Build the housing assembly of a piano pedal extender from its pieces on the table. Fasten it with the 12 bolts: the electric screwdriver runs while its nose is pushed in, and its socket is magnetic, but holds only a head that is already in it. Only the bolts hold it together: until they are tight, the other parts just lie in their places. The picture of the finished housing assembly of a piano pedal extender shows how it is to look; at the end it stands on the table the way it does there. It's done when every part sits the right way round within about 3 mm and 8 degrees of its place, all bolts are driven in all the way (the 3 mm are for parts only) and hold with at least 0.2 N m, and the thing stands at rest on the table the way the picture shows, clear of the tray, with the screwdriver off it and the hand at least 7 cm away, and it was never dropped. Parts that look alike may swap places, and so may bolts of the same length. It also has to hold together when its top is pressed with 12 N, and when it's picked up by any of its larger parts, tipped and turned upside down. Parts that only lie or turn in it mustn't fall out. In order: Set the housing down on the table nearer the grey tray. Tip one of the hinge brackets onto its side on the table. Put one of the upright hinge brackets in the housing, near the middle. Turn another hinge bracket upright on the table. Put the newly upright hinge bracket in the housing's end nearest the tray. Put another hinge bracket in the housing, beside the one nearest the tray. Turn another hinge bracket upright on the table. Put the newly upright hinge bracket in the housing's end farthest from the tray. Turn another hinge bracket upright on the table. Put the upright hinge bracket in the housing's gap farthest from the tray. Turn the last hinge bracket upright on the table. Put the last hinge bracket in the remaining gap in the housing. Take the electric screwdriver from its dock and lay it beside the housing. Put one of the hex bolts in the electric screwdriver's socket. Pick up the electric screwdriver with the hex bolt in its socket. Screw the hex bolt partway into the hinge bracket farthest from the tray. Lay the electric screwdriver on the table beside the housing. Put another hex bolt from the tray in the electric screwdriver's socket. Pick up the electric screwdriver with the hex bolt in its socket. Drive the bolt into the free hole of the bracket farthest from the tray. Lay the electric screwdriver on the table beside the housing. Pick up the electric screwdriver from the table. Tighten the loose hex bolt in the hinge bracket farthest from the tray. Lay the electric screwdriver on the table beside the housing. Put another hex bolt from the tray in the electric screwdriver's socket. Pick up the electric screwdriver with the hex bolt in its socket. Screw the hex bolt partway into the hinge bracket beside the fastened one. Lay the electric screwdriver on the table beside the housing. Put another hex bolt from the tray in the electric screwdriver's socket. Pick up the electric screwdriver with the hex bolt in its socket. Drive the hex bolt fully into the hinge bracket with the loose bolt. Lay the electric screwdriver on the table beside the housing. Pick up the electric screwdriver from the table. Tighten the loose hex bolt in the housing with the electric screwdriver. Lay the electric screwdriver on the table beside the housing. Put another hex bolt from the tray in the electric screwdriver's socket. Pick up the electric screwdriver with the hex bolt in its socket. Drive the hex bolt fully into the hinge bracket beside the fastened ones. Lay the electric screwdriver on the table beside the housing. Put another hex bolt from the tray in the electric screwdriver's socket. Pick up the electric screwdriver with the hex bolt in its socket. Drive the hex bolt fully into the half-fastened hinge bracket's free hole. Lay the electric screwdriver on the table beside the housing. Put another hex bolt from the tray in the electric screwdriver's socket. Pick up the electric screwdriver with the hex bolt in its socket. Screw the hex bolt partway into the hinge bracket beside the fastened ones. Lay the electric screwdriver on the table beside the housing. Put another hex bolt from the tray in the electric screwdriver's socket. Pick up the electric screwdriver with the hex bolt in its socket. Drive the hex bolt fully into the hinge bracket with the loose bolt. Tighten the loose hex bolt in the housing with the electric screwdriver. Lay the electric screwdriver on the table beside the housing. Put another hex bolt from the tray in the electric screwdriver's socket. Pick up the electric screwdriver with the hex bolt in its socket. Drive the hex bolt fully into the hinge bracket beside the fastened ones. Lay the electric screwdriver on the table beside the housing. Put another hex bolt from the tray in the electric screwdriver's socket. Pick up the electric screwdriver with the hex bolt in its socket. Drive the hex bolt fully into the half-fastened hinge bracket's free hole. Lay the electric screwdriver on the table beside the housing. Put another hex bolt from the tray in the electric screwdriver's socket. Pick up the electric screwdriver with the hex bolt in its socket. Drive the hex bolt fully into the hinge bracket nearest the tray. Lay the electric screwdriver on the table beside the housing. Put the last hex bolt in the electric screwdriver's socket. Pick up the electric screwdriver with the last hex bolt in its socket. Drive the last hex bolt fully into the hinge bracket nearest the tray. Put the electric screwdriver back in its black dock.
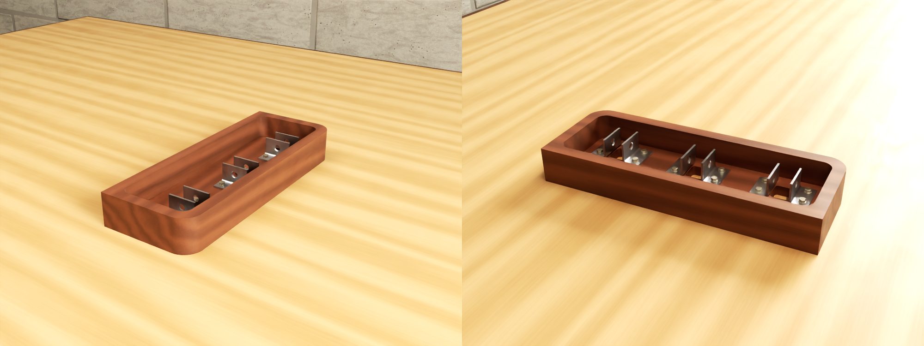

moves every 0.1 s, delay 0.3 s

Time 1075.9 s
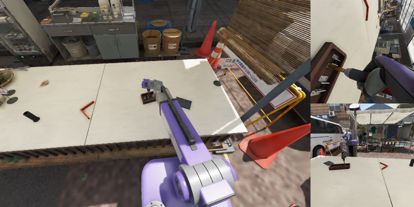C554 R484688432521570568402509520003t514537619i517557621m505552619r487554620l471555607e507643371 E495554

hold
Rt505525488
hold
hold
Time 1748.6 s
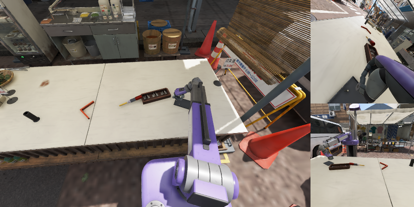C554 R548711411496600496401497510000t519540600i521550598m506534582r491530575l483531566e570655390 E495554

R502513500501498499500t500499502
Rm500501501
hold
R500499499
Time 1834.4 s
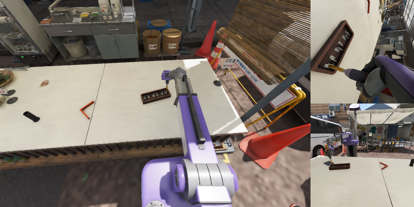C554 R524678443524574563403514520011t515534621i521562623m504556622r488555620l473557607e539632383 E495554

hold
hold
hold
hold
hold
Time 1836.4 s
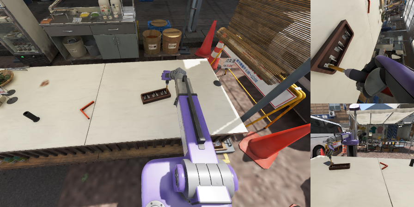C554 R524678443524572565403514521011t515534621i521562623m504556622r488555620l473557607e539632383 E495554

R500508499
R500504498
R501502498
hold
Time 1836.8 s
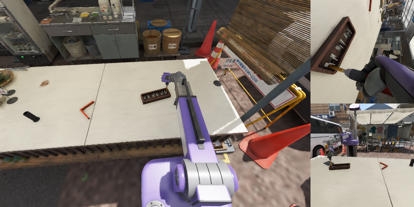C554 R524683444523570568403512521011t515533621i521562623m504556622r488555620l473557607e539637381 E495554

hold
hold
R500498499
hold
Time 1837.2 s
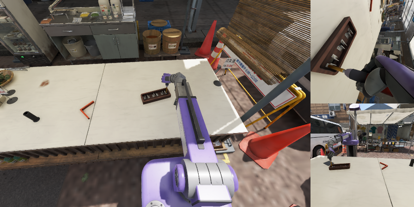C554 R524684443523570568403512521011t515533621i521562623m504556622r488555620l473557607e539639381 E495554

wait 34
R500499500
hold
R500499500
R500499500
hold
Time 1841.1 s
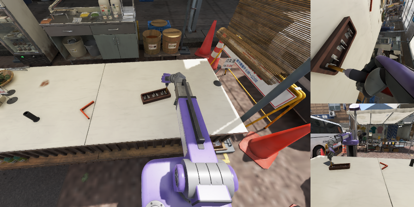C554 R524684444523570568403512521011t515533621i521562623m504556622r488555620l473557607e539639381 E495554

R500499499
hold
R501499498
R501499499
hold
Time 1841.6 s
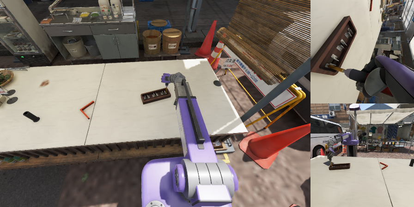C554 R524685444523570568403512521011t515533621i521562623m504556622r488555620l473557607e539639382 E495554

R500500499
hold
hold
hold
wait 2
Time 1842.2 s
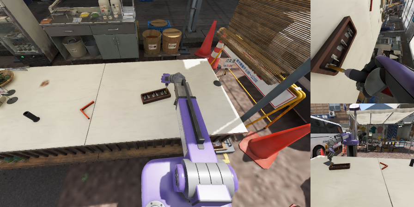C554 R524685444523570568403512521010t515534621i521562623m504556622r488555620l473557607e539640382 E495554

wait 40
R501498500
R501497500
R501497499
R501497499
hold
hold
hold
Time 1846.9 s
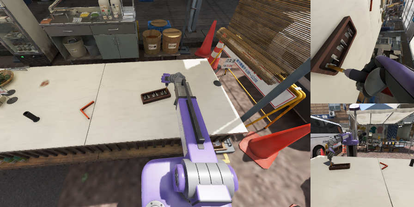C554 R524685444523570568403512521010t515534621i521562623m504556622r488555620l473557607e539639382 E495554

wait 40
R500499499
hold
hold
R501499498
hold
R501499499
hold
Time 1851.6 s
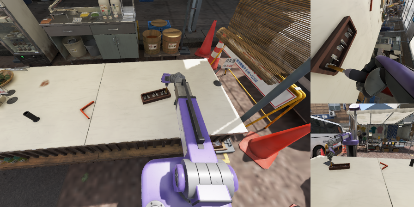C554 R524685444523570568403512521011t515534621i521562623m504556622r488555620l473557607e539639382 E495554

R500499499
hold
hold
hold
hold
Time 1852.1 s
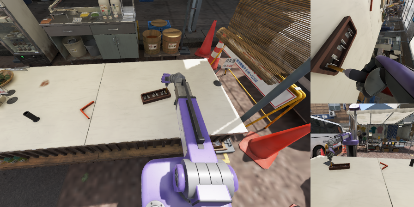C554 R524685444523570568403512521010t515534621i521562623m504556622r488555620l473557607e539640382 E495554

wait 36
R500498499
R499499499
hold
hold
R501499499
hold
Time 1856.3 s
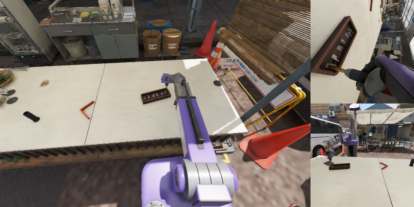C554 R523685444523570568403512521010t515534621i521562623m504556622r488555620l473557607e539640381 E495554

hold
R500499499
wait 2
R501499499
hold
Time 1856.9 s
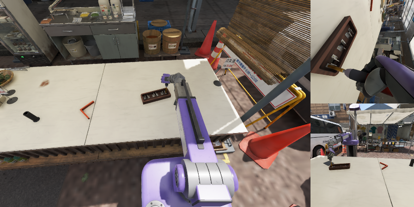C554 R523686444523570568403512521010t515534621i521562623m504556622r488555620l473557607e539640382 E495554

R501500499
hold
hold
hold
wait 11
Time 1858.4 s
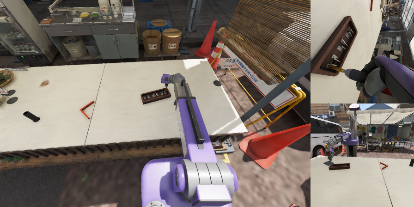C554 R523686444523570568403512521010t515534621i521562623m504556622r488555620l473557607e539641382 E495554

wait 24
Rt503521491i499486496m500497498
R501500499t504528486i499482494m500495497
R501501499
R500501499t505529486i499480494m500495499r500498500l500499500
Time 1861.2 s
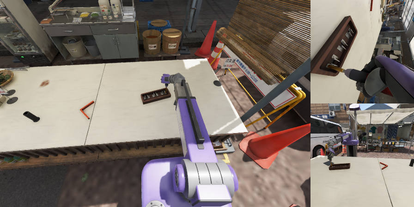C554 R523686444523570568403512521010t515534621i521562623m504556622r488555620l473557607e539641382 E495554

R500502499
hold
R501502499l500499500
hold
